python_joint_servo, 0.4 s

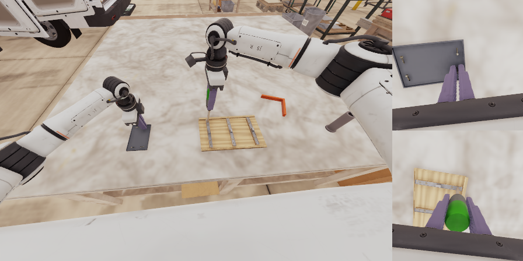R joints 88 21 -89 71 -92 89 -39, 556 -111 151, 1 2 -100, 100 -2 1, 37. L joints 56 31 -61 77 -124 86 -51, 562 216 21, 13 0 -99, 99 2 13, 6. Torso joints 358. Base. Camera 141 -7 556, 56 -6 -82, -11 -99 0
right.servo_j([1.535, 0.368, -1.553, 1.243, -1.599, 1.546, -0.674])
right.gripper.move(0.037)
left.servo_j([0.976, 0.546, -1.067, 1.346, -2.169, 1.506, -0.887])
left.gripper.move(0.006)
torso.move(0.358)
base.move(0.000, 0.000, 0.000)

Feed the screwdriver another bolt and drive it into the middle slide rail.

right.servo_j([1.528, 0.365, -1.556, 1.236, -1.598, 1.544, -0.677])
right.gripper.move(0.027)
left.servo_j([0.966, 0.551, -1.070, 1.352, -2.172, 1.499, -0.881])
left.gripper.move(0.004)
